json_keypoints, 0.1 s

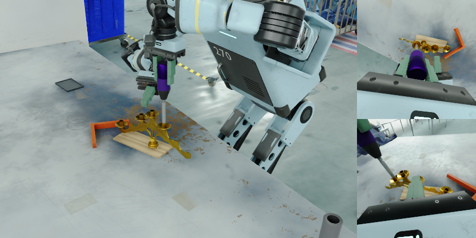R 486 27 895, 72 61 -34, 65 -76 0, 0. L 476 132 1011, 2 0 -100, 35 -94 0, 36. Base. Camera 1000 1012 1442, -48 -73 -48, -84 54 1
{"right": {"points": [399.7, -45.5, 935.7, 479.4, 35.1, 895.0, 492.3, 19.8, 895.1]}, "left": {"points": [474.1, 131.6, 1131.4, 485.8, 105.6, 1011.6, 466.4, 157.9, 1011.3]}, "base": [0.0, 0.0, 0.000]}

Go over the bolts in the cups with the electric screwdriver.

{"right": {"points": [399.8, -45.3, 935.6, 479.5, 35.2, 894.9, 492.5, 19.9, 894.9]}, "left": {"points": [474.3, 131.5, 1122.4, 479.6, 122.2, 1002.5, 472.6, 141.3, 1002.4]}, "base": [-0.2, 0.0, 0.000]}
